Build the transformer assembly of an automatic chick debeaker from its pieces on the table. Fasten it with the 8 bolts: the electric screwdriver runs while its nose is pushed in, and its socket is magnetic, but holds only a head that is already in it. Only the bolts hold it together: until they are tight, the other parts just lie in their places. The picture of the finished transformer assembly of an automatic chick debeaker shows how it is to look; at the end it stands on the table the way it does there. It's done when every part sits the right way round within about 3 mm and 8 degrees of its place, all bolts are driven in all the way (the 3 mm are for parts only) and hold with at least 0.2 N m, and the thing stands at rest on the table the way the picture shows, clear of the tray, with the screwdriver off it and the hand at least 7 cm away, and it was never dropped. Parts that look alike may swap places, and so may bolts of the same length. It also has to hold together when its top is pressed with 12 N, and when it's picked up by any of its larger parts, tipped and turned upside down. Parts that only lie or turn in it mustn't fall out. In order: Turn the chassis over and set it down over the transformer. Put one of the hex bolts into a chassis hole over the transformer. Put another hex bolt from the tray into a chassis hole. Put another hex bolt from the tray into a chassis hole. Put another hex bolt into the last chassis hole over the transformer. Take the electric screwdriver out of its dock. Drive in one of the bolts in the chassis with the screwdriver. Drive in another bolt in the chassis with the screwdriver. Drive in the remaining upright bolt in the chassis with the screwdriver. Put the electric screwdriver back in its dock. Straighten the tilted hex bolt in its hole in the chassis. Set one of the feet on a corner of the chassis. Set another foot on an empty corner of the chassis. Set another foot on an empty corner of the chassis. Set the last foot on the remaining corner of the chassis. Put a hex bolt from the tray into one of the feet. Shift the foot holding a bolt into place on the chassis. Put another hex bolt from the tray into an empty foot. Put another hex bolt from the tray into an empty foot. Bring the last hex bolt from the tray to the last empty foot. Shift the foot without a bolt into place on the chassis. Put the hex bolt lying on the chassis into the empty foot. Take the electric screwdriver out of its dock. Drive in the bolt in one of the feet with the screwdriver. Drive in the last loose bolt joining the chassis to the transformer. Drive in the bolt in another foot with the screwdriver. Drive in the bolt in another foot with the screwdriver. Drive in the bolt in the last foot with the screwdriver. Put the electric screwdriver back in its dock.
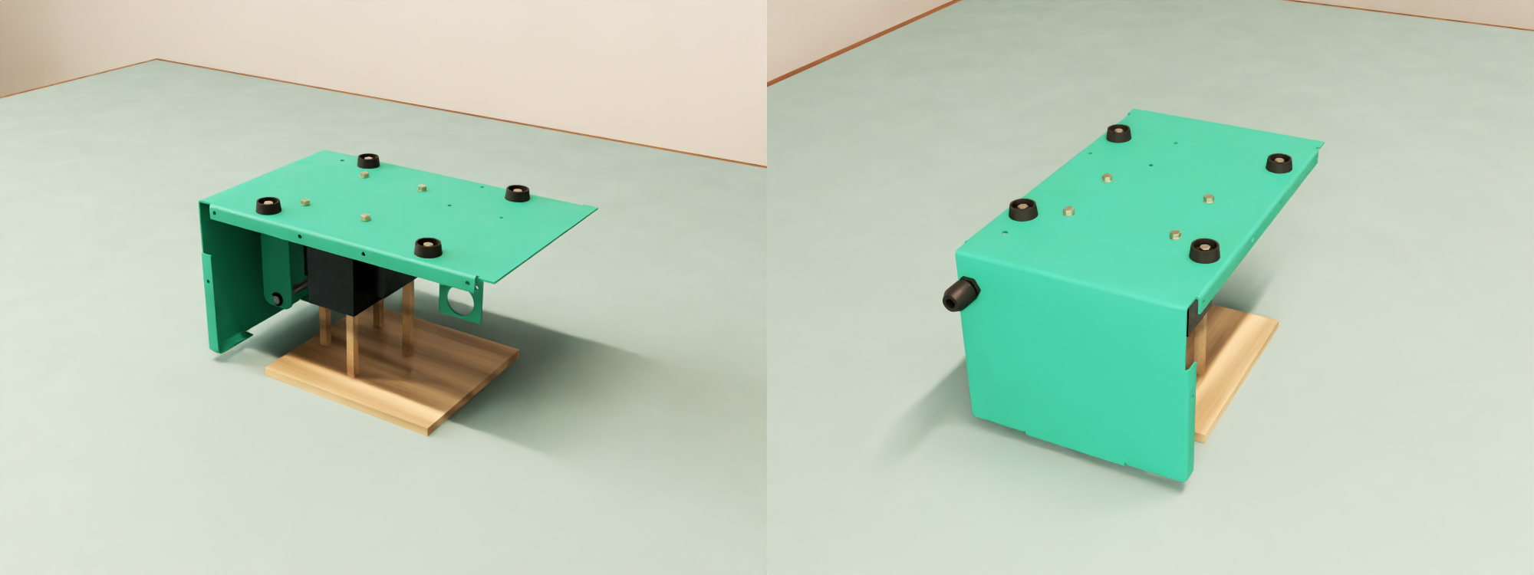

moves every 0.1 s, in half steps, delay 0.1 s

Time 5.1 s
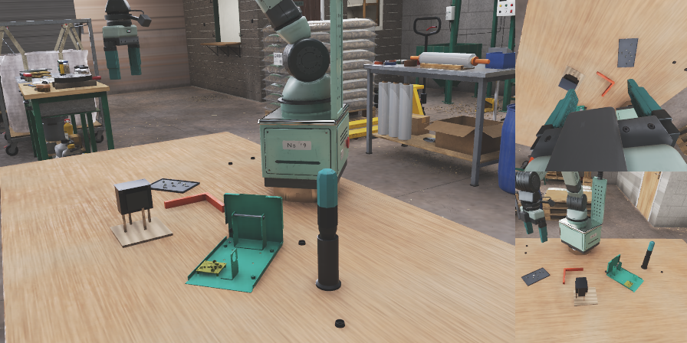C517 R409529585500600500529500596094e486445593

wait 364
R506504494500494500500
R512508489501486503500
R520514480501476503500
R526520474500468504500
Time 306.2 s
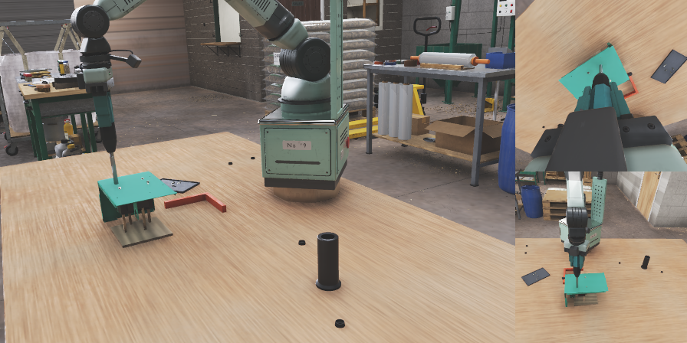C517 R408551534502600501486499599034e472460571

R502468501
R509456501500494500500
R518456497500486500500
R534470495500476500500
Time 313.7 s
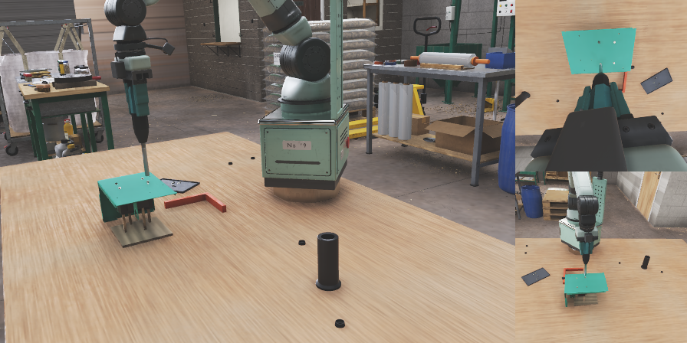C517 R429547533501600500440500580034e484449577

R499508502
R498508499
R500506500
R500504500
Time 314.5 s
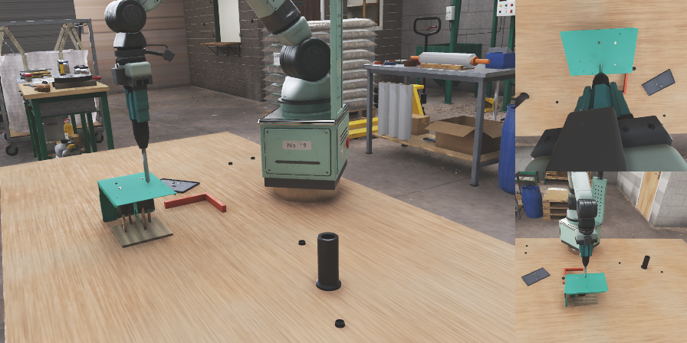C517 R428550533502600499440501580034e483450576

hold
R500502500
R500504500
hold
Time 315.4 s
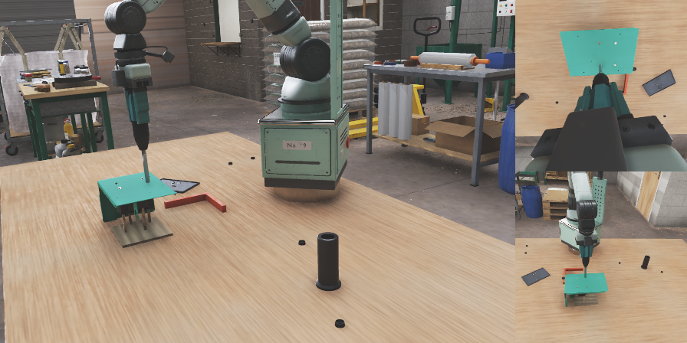C517 R428551533502600499440501580034e482450576

R502506501
hold
R500506500
hold
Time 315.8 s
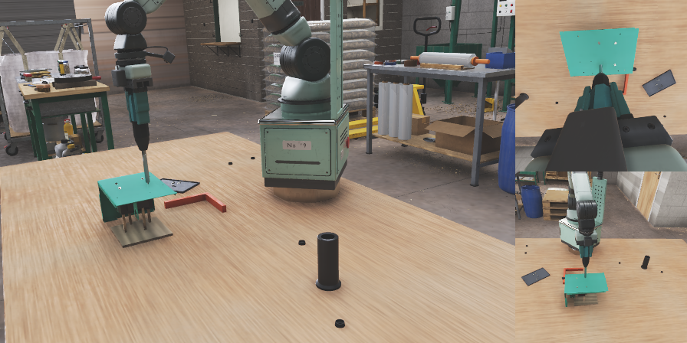C517 R428551533501600499440501580034e483450576

hold
R502506501
hold
hold
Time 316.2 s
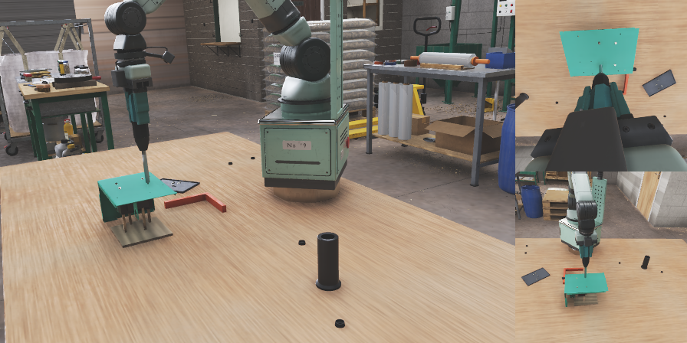C517 R428551533502600499440501580034e482450576

R500506500
hold
hold
hold
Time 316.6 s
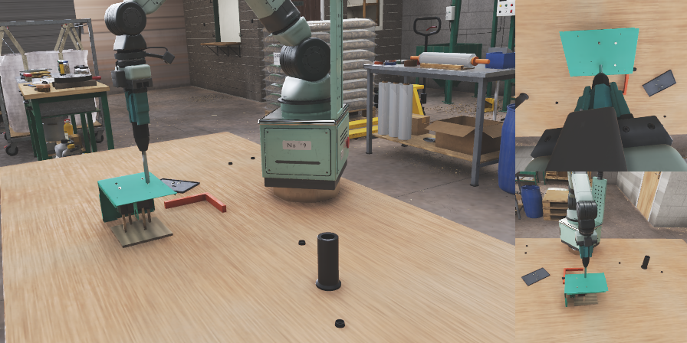C517 R428552533502600499440501580034e482450576

R501506503
hold
R500506500
R500506500
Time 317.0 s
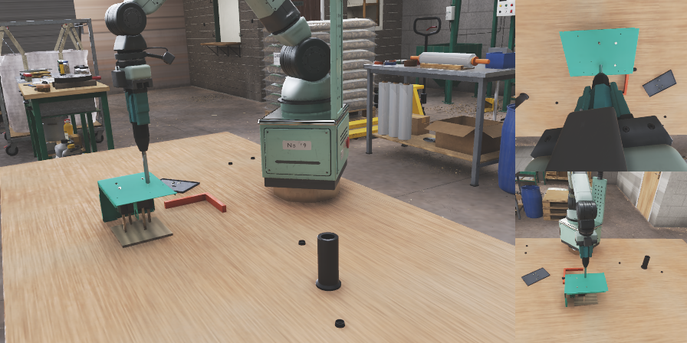C517 R428552533502600499440502580034e482450576

hold
hold
hold
hold
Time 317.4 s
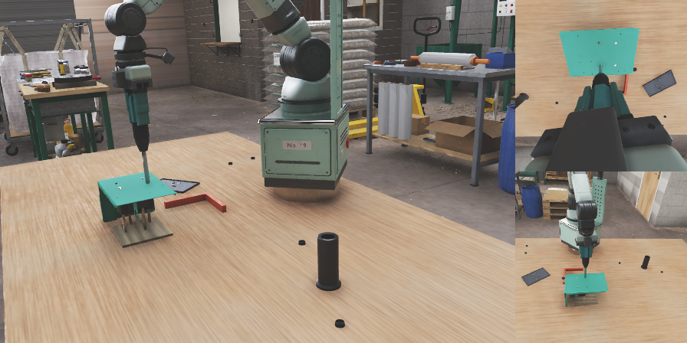C517 R428552533502600499440502580034e482450576

R502506501
hold
R500506500
hold
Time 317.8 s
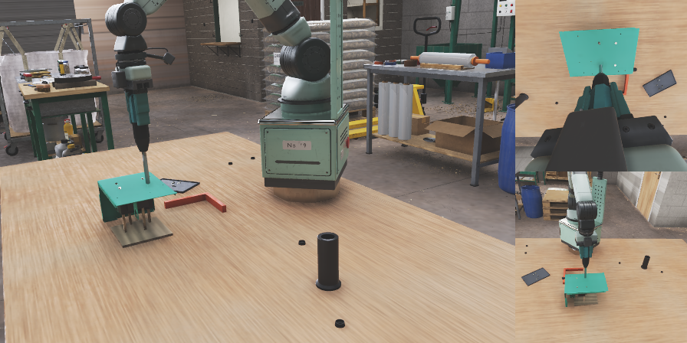C517 R428552533502600499440502580034e482450576

hold
hold
hold
R499506502
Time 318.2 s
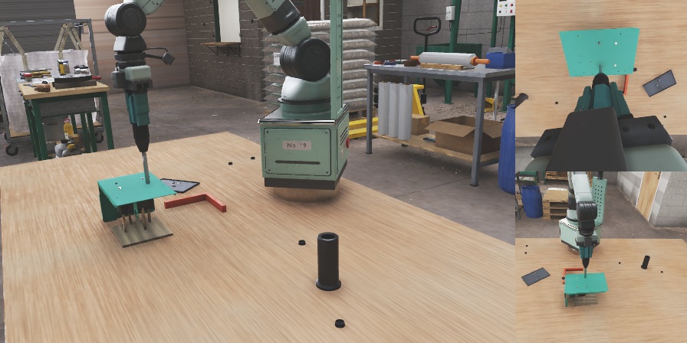C517 R428552533502600499439501579034e482451576

hold
hold
R502506501
hold
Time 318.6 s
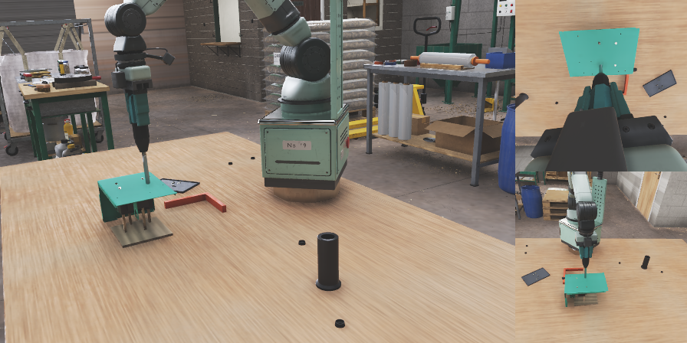C517 R428552533502600499440502580034e482451576

hold
hold
hold
R500508500
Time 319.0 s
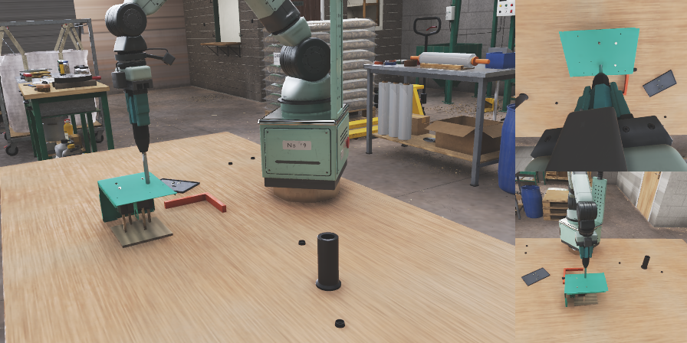C517 R428552533502600499440502580034e482451576

hold
hold
hold
hold
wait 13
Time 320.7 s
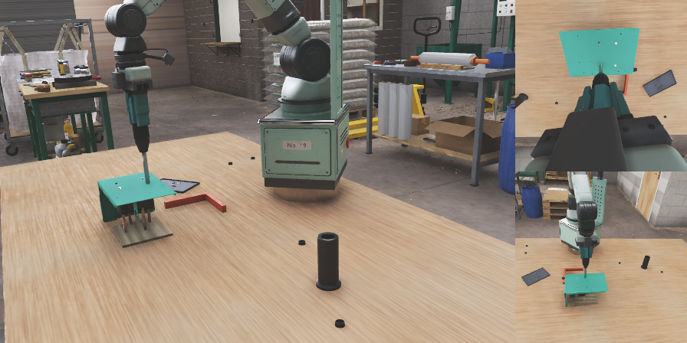C517 R428552533502600499440501580034e482451576

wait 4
R501504503
R501496503
R500486500
R500472500
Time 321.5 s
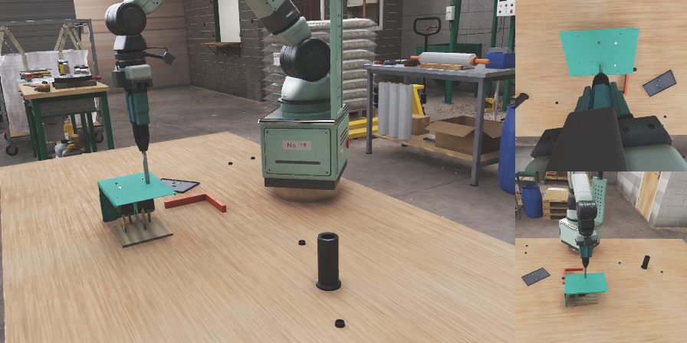C517 R428551533502600499440502580034e482450576

R505454496502496501500
R518450486500488500500
R536460473500480500500
R551476461500470500500
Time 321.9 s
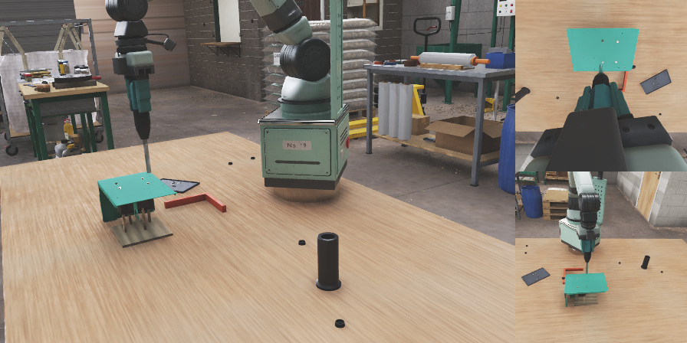C517 R431543531501600500435501576034e486448577

R559492455500464500500
R560504453500464500500
R564506451500462500500
R561506451500462500500
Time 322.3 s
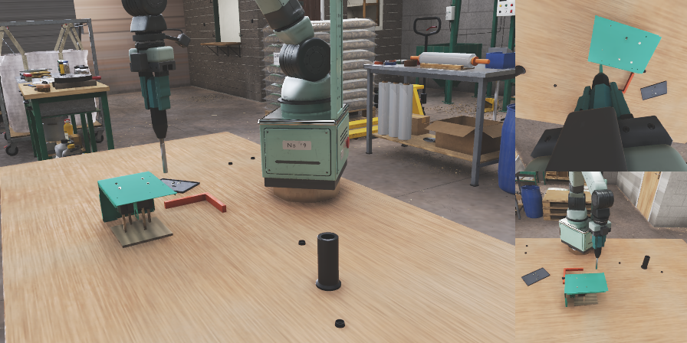C517 R444542521501600500417501557034e491446575

R563506452500464500500
R563506452500462500500
R560504453500462500500
R561502451500464500500
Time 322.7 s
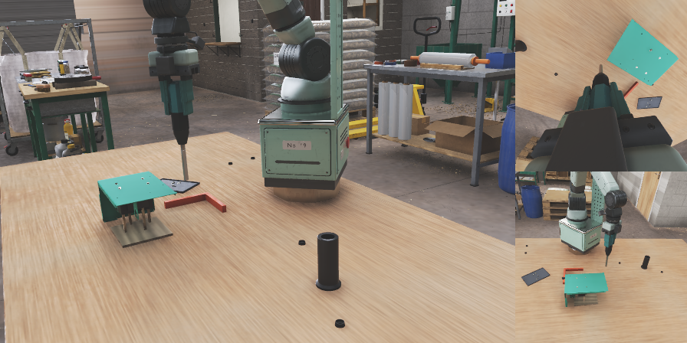C517 R458544511501600501405501530034e494445572

R563502452500464500500
R563502452498462499500
R561502451498462499500
R563500450500462500500
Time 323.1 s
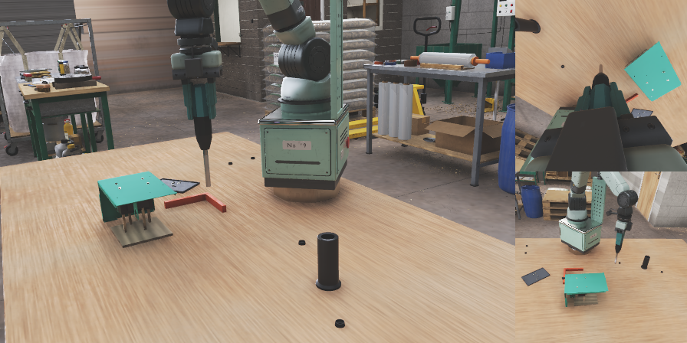C517 R473545499501600500400501499034e496446566

R563500452500464500500
R562498454500464500500
R562498454500462500500
R560498453500464500500
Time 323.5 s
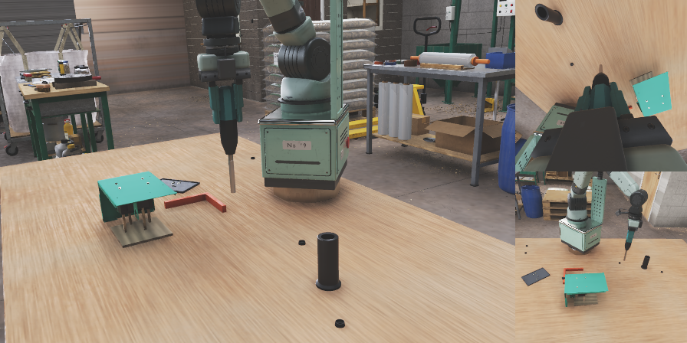C517 R487545488500600501404500470034e497449559

R561498451498464499500
R561496451498462499500
R560494453500462500500
R563494452500462500500
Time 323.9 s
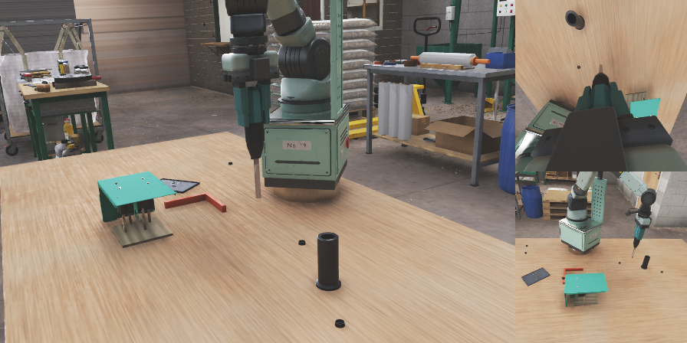C517 R498545479500600501415501448034e498452553

R563494452500464500500
R560492453500464500500
R563492452498462499500
R564494451498462499500
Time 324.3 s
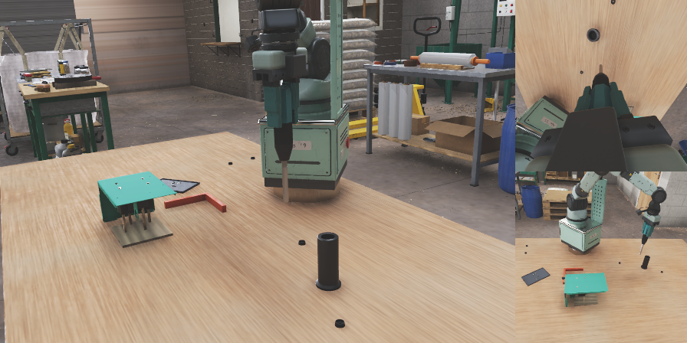C517 R512544468500600501433501426034e500456545

R560498453499464502500
R560508453499464502500
R551522461498470499500
R531536477499482497500
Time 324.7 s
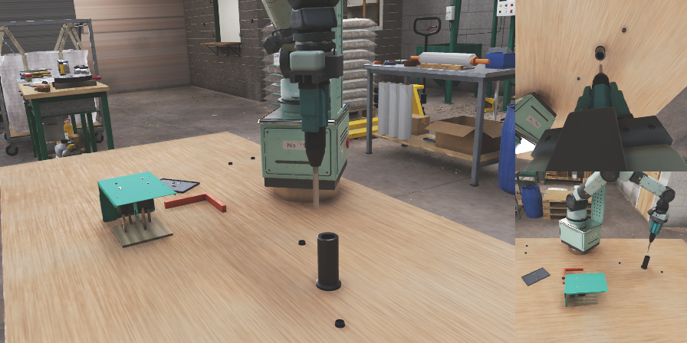C517 R525545458500600501456500410034e505463535

R513542491500492500500
R502536497
R501522498
R499510502
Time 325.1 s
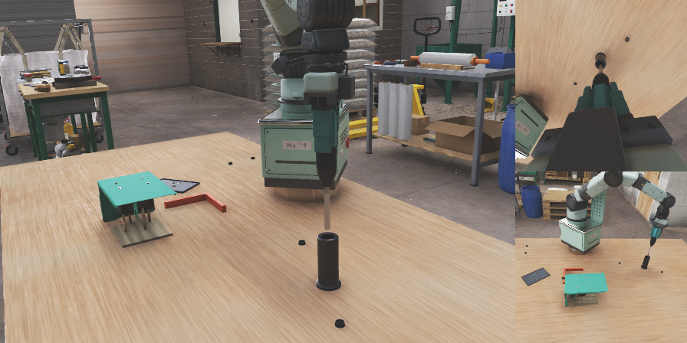C517 R528554456500600501461500408034e506469529

hold
hold
R500496500
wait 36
R500504500
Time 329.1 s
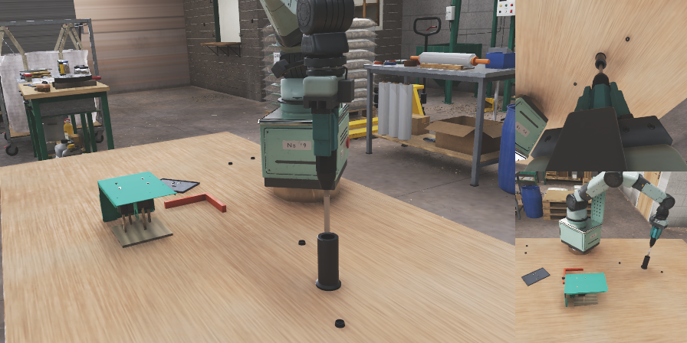C517 R528555456500600501461500408034e506469529

R503514499
R503532499
R500546500
R500556500
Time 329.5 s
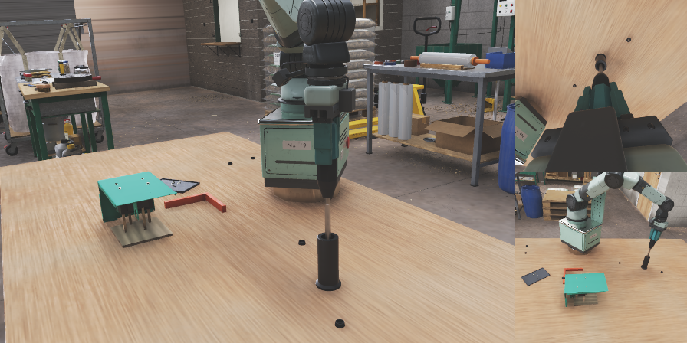C517 R528560456500600501461500408034e506470528

R500558500
R499558502
R500554500
R500542500
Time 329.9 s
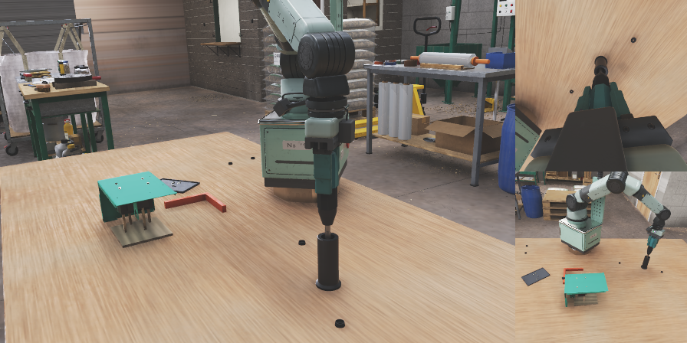C517 R528574456500600501461500408034e505477523

R500530500
R500518500
R500510500
R500506500
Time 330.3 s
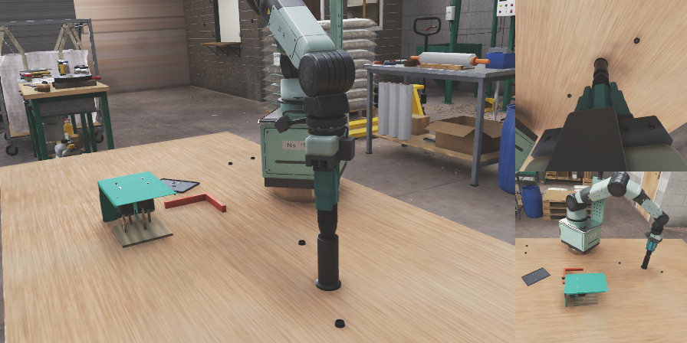C517 R528580456500600501461500408034e505480522

hold
hold
hold
Re509494501
hold
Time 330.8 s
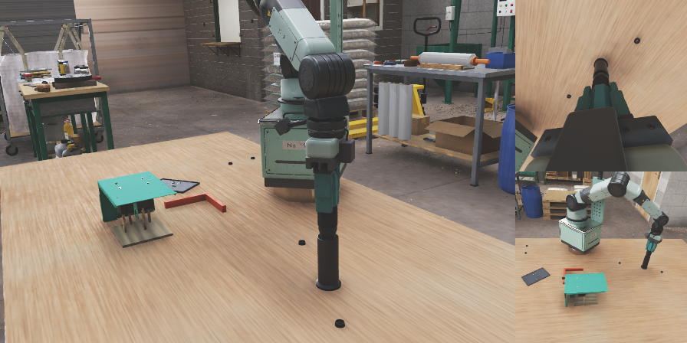C517 R528580456500600500461500408034e505480522

R500500500500500500518
hold
hold
hold
